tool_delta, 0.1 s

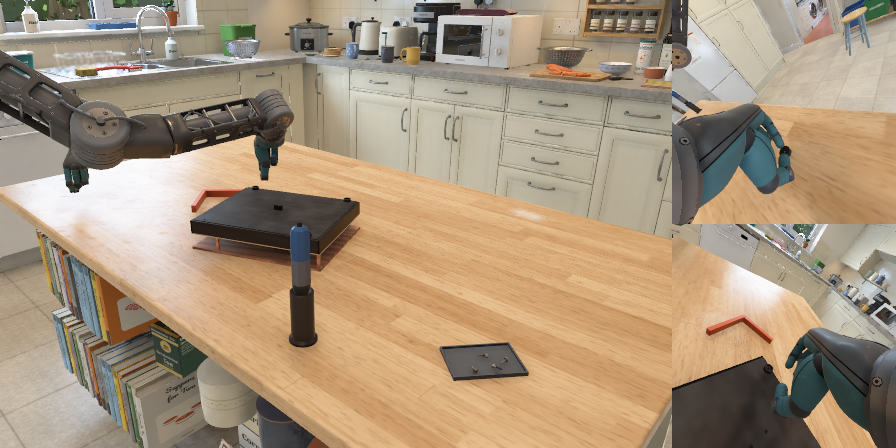R -182 409 1302, -5 99 9, -19 -10 98, 16, tips 18 26 106, 17 69 108, 7 43 74, -10 40 66. L -710 490 1426, -4 100 -7, -12 7 99, 4, tips 17 -34 106, 18 -61 108, 6 -44 64, -10 -42 57. Base. Camera 521, 0 38 92, 100 1 0

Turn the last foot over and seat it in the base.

R519517489487509503501t499499500i500500500m500500499r500500500 L485501488507509488496t500496499i501504498m500500500r500500501
